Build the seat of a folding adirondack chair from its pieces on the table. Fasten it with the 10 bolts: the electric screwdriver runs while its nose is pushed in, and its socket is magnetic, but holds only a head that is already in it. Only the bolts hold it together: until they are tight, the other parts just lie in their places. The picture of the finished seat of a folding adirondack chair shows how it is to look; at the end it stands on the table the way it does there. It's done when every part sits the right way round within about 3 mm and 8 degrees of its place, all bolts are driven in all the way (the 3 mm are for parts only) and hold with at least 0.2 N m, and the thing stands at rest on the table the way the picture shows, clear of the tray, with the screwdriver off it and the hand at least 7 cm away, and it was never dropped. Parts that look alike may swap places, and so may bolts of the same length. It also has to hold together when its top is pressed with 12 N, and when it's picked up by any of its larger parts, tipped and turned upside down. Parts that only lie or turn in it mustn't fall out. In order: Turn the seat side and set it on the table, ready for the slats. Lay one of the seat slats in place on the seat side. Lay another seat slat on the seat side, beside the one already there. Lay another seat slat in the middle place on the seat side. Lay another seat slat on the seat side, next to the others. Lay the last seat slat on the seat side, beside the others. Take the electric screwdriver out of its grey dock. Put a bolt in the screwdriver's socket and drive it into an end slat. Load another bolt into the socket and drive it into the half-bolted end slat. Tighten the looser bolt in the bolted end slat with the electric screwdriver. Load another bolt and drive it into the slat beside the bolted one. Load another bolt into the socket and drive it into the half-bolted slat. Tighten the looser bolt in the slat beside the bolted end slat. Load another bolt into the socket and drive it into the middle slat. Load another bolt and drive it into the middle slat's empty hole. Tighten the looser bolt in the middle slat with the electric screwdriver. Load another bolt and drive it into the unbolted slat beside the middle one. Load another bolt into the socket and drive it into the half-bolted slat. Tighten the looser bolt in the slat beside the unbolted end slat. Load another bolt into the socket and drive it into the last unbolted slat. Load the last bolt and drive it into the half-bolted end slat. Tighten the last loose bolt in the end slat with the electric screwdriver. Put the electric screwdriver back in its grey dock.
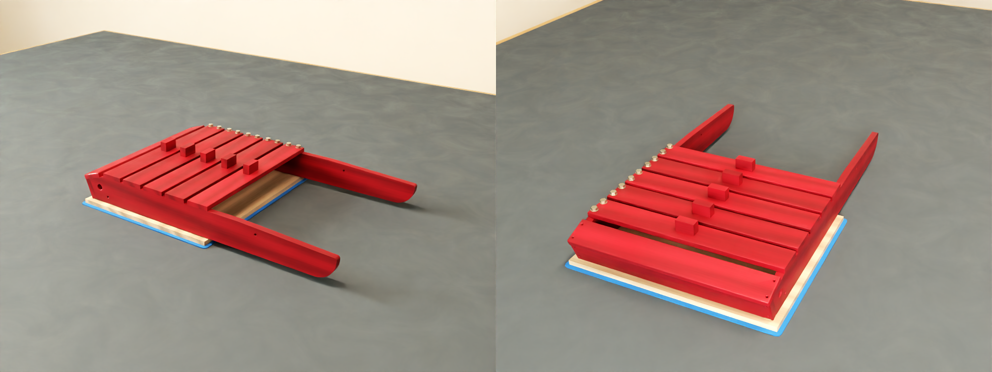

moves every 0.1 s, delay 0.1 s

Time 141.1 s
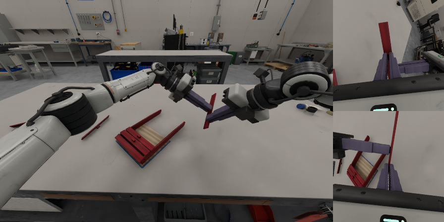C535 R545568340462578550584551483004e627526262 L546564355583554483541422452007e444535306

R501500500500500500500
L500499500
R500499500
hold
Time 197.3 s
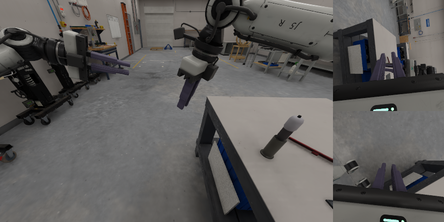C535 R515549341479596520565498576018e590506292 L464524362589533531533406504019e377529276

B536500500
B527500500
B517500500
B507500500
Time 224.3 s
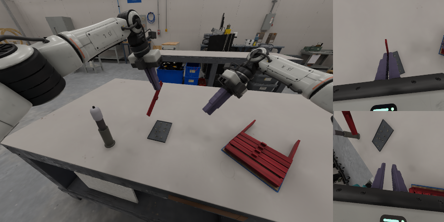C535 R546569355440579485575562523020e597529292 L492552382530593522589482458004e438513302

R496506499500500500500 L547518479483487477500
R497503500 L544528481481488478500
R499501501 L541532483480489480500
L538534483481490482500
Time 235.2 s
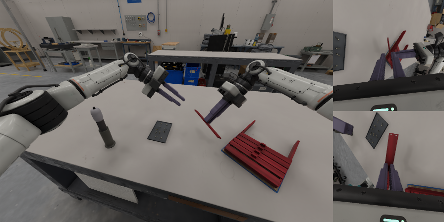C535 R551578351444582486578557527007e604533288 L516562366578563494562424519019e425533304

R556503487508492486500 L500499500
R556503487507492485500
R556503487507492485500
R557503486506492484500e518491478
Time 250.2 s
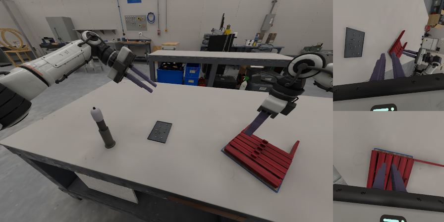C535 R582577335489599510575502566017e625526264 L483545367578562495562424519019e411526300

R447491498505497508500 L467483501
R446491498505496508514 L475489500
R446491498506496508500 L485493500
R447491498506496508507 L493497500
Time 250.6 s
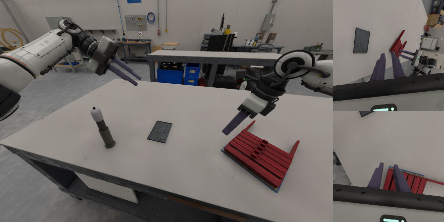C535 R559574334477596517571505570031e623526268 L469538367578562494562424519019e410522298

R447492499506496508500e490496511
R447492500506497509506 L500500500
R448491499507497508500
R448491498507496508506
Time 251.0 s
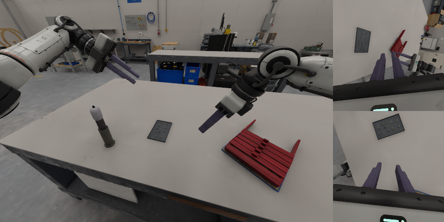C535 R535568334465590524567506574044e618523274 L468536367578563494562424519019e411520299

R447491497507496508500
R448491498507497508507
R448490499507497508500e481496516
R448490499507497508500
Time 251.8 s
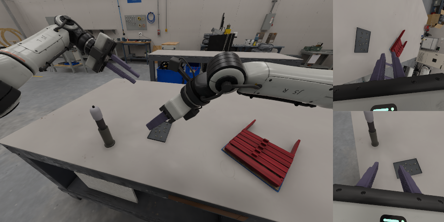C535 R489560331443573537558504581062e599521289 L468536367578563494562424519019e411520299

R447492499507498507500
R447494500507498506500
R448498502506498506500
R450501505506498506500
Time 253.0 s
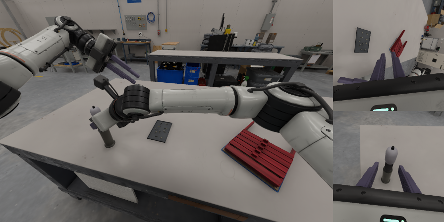C535 R439566337431557545553498585062e558528301 L468537367578563494562424519019e411520299

hold
hold
R500500500
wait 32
R497503502
R493506504
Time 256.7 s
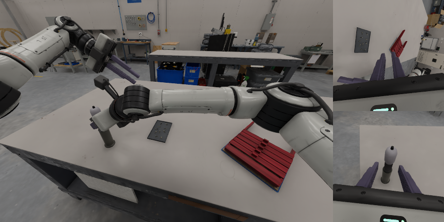C535 R439566338431556545553498585062e558528302 L468537367578563494562424519019e411520299

R489510507
R486512509500500501500
R485513509
R487512508
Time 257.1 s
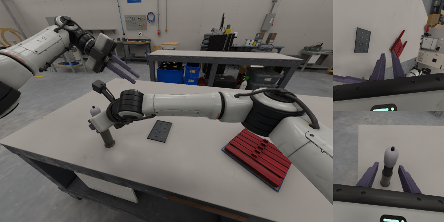C535 R433570341430556545553498585062e553531301 L468537367578563494562424519019e411520299

R490509506
R493506505
R496503503
hold
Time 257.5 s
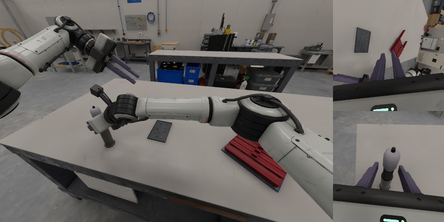C535 R429574343430556545553498585062e548534301 L468537367578563494562424519019e411520299

hold
R500500500500501500460
R500500500500501500460
R500500499500500500460
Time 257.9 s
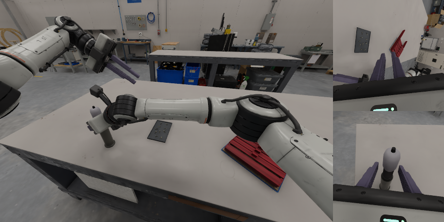C535 R429574343431556545554498584062e547534301 L468537367578563494562424519019e411520299

hold
R500500501500500500460
R500500500499500500490
R500500500500500500490
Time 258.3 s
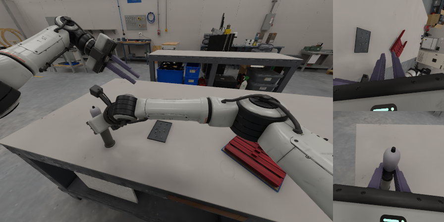C535 R429574343431556545554498584030e547534301 L468537367578563494562424519019e411520299

R500500500500500500490
hold
hold
hold
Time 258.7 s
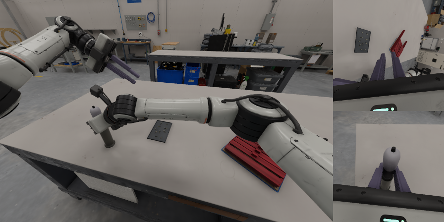C535 R429574343431556545554499584030e547534301 L468537367578563494562424519019e411520299

hold
hold
hold
hold
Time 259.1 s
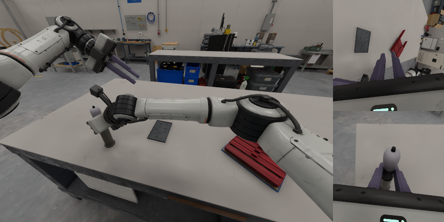C535 R429574343431556545554499584030e547534301 L468537367578563494562424519019e411520299

hold
hold
hold
hold
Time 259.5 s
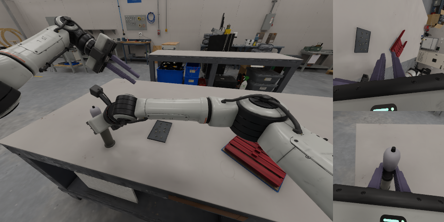C535 R429574343431556545554498584030e547534301 L468537367578563494562424519019e411520299

hold
hold
hold
hold
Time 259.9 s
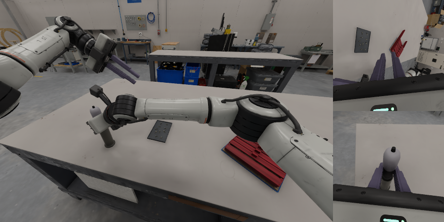C535 R429574343431556545554498584030e547534301 L468537367578563494562424519019e411520299

hold
R500498500
R500494500
R500486500e500489499
R500478499 Le499498499
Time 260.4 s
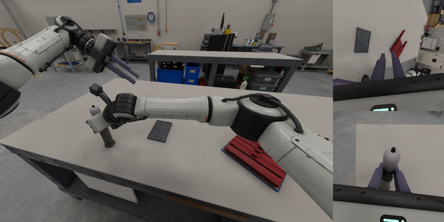C535 R429572343431556545554499584030e547534301 L468537367578563494562424519019e411520299

R500470499
R500464499
R500462500
R500462500
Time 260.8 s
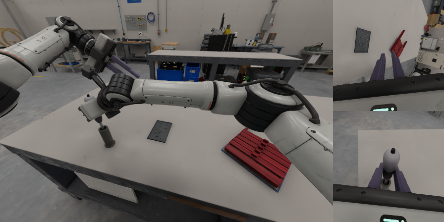C535 R429559343431557545554499584030e547526300 L468537367578563494562424519019e411520298

R499465499
R500471500
R500481501
R500491500 L500500500
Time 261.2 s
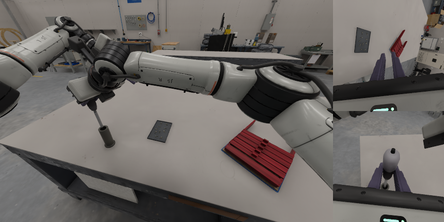C535 R429545343431556545554499584030e546519299 L468537367578563494562424519019e411520298

R500497500
hold
hold
hold
hold
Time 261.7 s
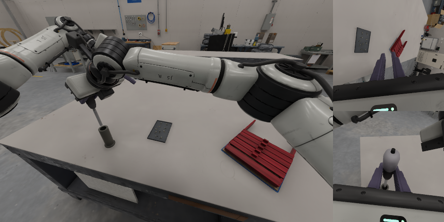C535 R429544343431556545554499584030e546518298 L468537367578563494562424519019e411520298

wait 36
R503500499 L500500498
R509500499 L499500493
R518499499 L499500486
R531499497 L499499477
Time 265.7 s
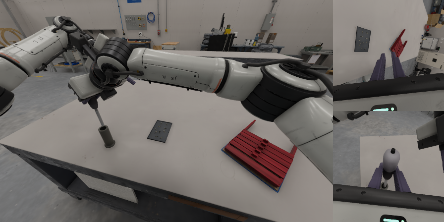C535 R432544343431556545554499584030e548518299 L468537365578563494563424519019e409521297

R542499496 L498499473
R549499496 L498499477
R549499496e549500496 L499500485
R544500496
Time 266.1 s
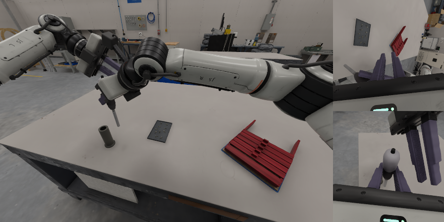C535 R451544342431556545554499584030e565519300 L467537355578563495562424519019e396524291

R533500497 L500500498
R520500498
R510500499
R504500499
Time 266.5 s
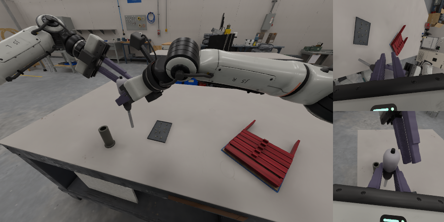C535 R463544341431556545554499584030e580520297 L467537354578563494562424519019e394524290

hold
hold
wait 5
R502499501 L502500500 B500500493
R509499503500502500500 L510500502500502500500 B500500478
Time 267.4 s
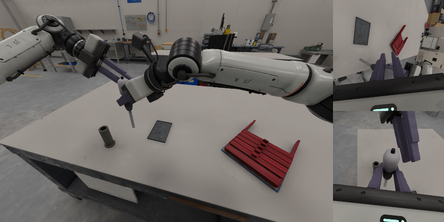C535 R464544341431556545554499584030e581520297 L467537354578563494562424519019e394524290

R520499505500504500500 L522500504500505500500 B500500462
R527500506500505501500 L530500505500506500500 B500500449
R527499506500506501500 L529500504500506500500 B500500440
R522499504500505500500 L524500503500505500500 B500500435
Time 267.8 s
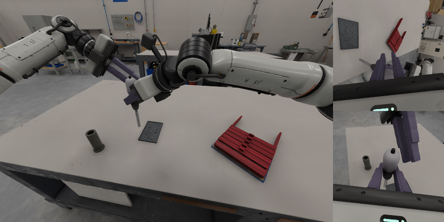C535 R471544342433556549558499581030e586520295 L475537356578562489563424515019e401524294

R516499503500503499500 L517499502501503500500 B500500433
R508499502 L509499501 B500500436
R499499499 L500500500 B500500444
R491499498500499500500 L490500499500498500500 B500500455
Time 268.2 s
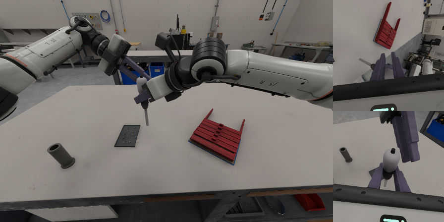C535 R478544344436556552562499578030e591521293 L483537357577562485564424512019e409522298

R483500496501497500500e489496504 L480500498500496500500 B500500469
R476500494501495500500 L473500496500494500500 B500500485
R472499494500494500500 L469500495500494500500
R475499494500495500500 L472500495500495500500
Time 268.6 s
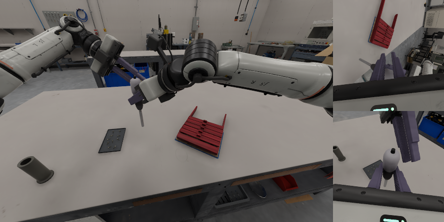C535 R471545342433556549559498581030e586520295 L476537356577563490564424515019e401524295

R484499495500496500500 L483500496500496500500
R494499497 L493499498
R498499499 L498499499
L499500500
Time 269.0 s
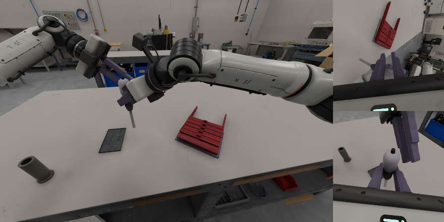C535 R464545341431556545554498584030e581520297 L468537354578563494562424519019e394525290

hold
hold
hold
hold
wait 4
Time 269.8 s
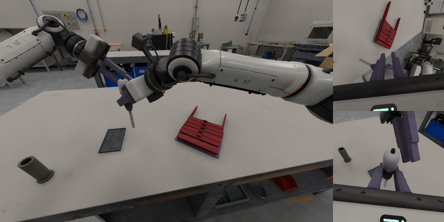C535 R464545341431556545554499584030e581520297 L467537354578563494562424519019e394525290

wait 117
L499501500
L496506500503502502500
L491512500506505504500
L483523500511510508500
L476533500516515511500
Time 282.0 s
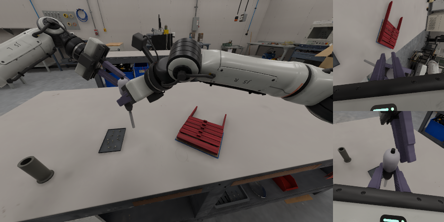C535 R464545341431556545554499584030e581520297 L464541354574566494567426510019e393525290

L472537499518519514500
L470538499519522516495
L471538500519524516500
L471538500518525516500
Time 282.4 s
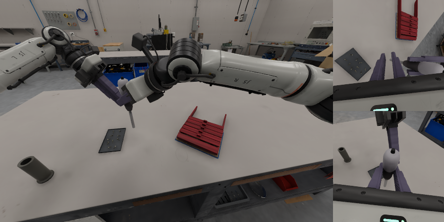C535 R464545341431556545554499584030e581520297 L452557354556582495578445469019e391527289

L471537499516526517500
L472536499513527517497
L473536499511528517500
L473537500510528517500
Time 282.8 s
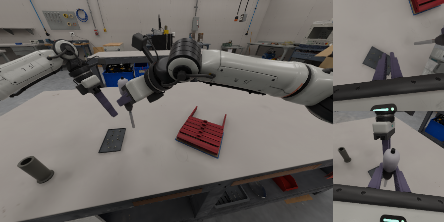C535 R464545341431556545554499584030e581520297 L442572354535593498569472434011e390530287

L473538500508528516500
L474539499506528516500
L479538499504524514500
L485535500503519512500e500505500
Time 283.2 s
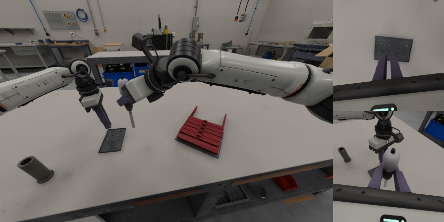C535 R464545341431556545554499584030e581520297 L429591353507600500533498406011e388533287

L491527500502513508500
L495518500501507504500
L498510500
L500505500
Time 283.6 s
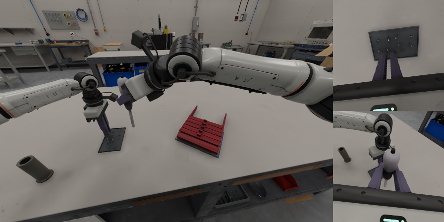C535 R464544341431556545554499584030e581520297 L426601353497600502517502401011e388535287

L501502500
hold
hold
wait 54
L500502500
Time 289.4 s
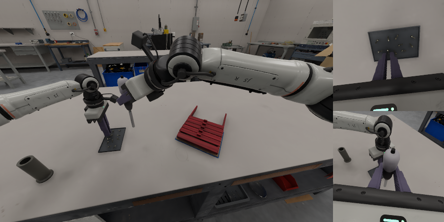C535 R464544341431556545554499584030e581520297 L426602353497600502517502402011e388535287

L500503500499500500500
L500505500
L501505500
L500505500
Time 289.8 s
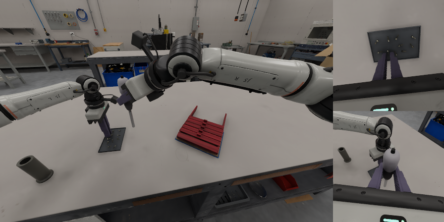C535 R464544341431556545554499584030e581520297 L426604353497600501517501402011e389536287

L500505500
hold
hold
L500500500500500500503
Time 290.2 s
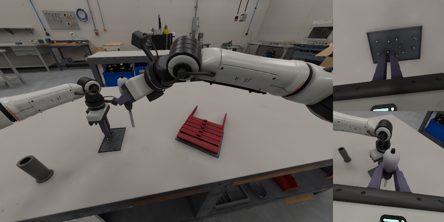C535 R464544341431556545554499584030e581520297 L426605353497600501517501402011e389537287

hold
L500501500500500500496
hold
hold
hold
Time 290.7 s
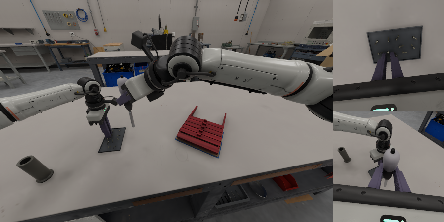C535 R464544341431556545554499584030e581520297 L426605353497600501517502402006e389537287

L500501499500500500495
hold
hold
hold
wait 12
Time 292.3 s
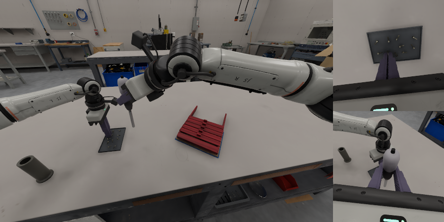C535 R464544341431556545554499584030e581520297 L426605353498600501517502402002e389537287

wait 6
R502499502500502500500 L500497500
R505499506499506499500 L501490500500500499500
R511499511498511498500 L507479501500501495500
R517498517497518497500 L514470503500501489500
R521497520496523497500 L526469506499502481500
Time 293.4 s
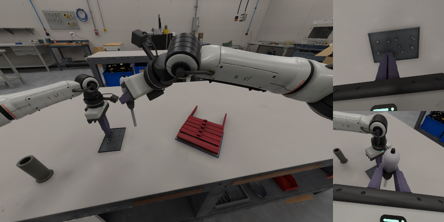C535 R466544343436558550561499579030e580518297 L427601353501600501517501401002e389536287

R522497521497526497500 L540473508499504473500
R523498521498527497500 L549481509500505468500
R523498520499527498500 L553489511501504466500
R523497520501528499500e478483498 L554494511502503465500
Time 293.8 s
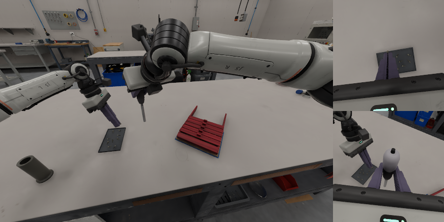C535 R476543351461564567586499551030e573511296 L443589356538593499511495401002e390537288

R523497520502528499500 L553495511502503465500
R523498519503527500500 L551496511503503465500
R524500519504526500500 L552497510503502465500
R523503518505523500500 L550496509503501468500
